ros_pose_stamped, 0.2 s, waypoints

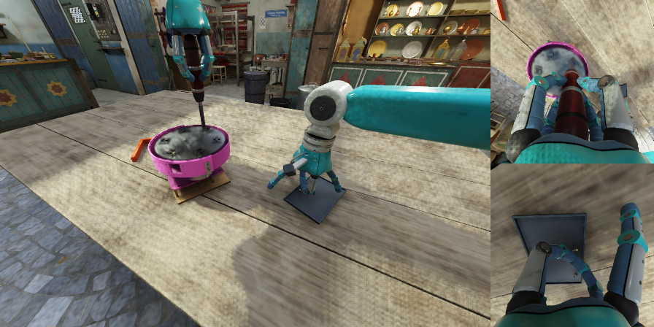R 477 -100 20, 0 0 -100, 100 5 0, 0, tips 0 -3 110, 84 0 118, 0 5 109, -86 0 117. L 570 177 260, 0 0 -100, 96 -29 0, 23, tips 0 18 122, 19 0 122, 0 -18 122, -16 0 122. Base. Head 7 37. Camera 162 11 322, 80 10 -60, 13 -99 0
right_pose: {position: {x: 0.4771, y: -0.0999, z: 0.0197}, orientation: {x: 0.689, y: 0.725, z: 0.001, w: 0.000}}
right_gripper: {position: 0.0000}
right_thumb: {thumb_x: 0.0000, thumb_y: -0.0029, thumb_z: 0.1096}
right_index: {index_x: 0.0837, index_y: 0.0000, index_z: 0.1176}
right_middle: {middle_x: 0.0000, middle_y: 0.0055, middle_z: 0.1094}
right_ring: {ring_x: -0.0856, ring_y: 0.0000, ring_z: 0.1166}
left_pose: {position: {x: 0.5699, y: 0.1766, z: 0.2597}, orientation: {x: 0.804, y: 0.594, z: -0.001, w: 0.002}}
left_gripper: {position: 0.0228}
left_thumb: {thumb_x: 0.0000, thumb_y: 0.0185, thumb_z: 0.1219}
left_index: {index_x: 0.0194, index_y: 0.0000, index_z: 0.1223}
left_middle: {middle_x: 0.0000, middle_y: -0.0177, middle_z: 0.1219}
left_ring: {ring_x: -0.0161, ring_y: 0.0000, ring_z: 0.1223}
base: {forward: 0.0000, left: 0.0000, turn_left: 0.000}
head: {pan: 0.126, tilt: 0.640}

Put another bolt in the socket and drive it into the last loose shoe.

right_pose: {position: {x: 0.4774, y: -0.0997, z: 0.0194}, orientation: {x: 0.689, y: 0.725, z: 0.001, w: 0.000}}
right_thumb: {thumb_x: 0.0000, thumb_y: -0.0009, thumb_z: 0.1086}
right_index: {index_x: 0.0785, index_y: 0.0000, index_z: 0.1202}
right_middle: {middle_x: 0.0000, middle_y: 0.0025, middle_z: 0.1074}
right_ring: {ring_x: -0.0796, ring_y: 0.0000, ring_z: 0.1196}
left_pose: {position: {x: 0.5696, y: 0.1773, z: 0.2539}, orientation: {x: 0.805, y: 0.594, z: -0.003, w: 0.000}}
left_gripper: {position: 0.0077}
left_thumb: {thumb_x: 0.0010, thumb_y: -0.0056, thumb_z: 0.1070}
left_index: {index_x: -0.0155, index_y: 0.0010, index_z: 0.0983}
left_middle: {middle_x: 0.0050, middle_y: 0.0152, middle_z: 0.0980}
left_ring: {ring_x: 0.0158, ring_y: 0.0010, ring_z: 0.0995}
base: {forward: -0.0001, left: 0.0000, turn_left: 0.000}
head: {pan: 0.124, tilt: 0.640}
